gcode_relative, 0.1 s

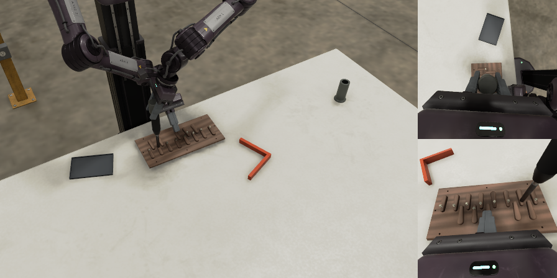R 359 9 36, 71 -3 -70, -4 -100 0, 0. L 395 -89 200, -8 -43 -90, -99 16 1, 34. Base. Camera 1350 -427 1148, -59 34 -74, 50 86 0

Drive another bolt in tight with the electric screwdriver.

T2 G91 G1 X-0.2 Y-0.3 Z0.5 A0.0 B0.0 C0.0 S0.0
